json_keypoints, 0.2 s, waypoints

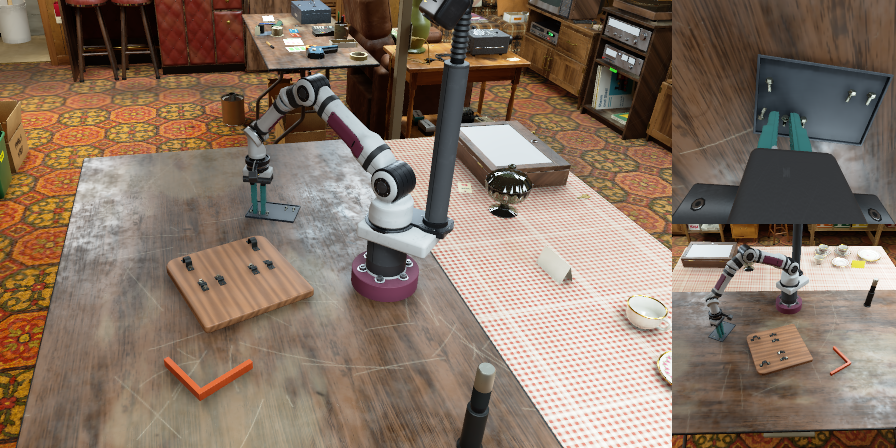R -92 -466 17, 0 0 -100, -40 92 0, 12. Camera 1142 506 932, -74 -42 -52, -51 86 3
{"arm": {"points": [-91.9, -466.6, 137.0, -85.1, -481.4, 17.0, -98.0, -451.6, 17.0]}}

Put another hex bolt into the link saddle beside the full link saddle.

{"arm": {"points": [-92.0, -466.1, 133.1, -85.3, -481.2, 13.2, -98.1, -451.6, 13.1]}}
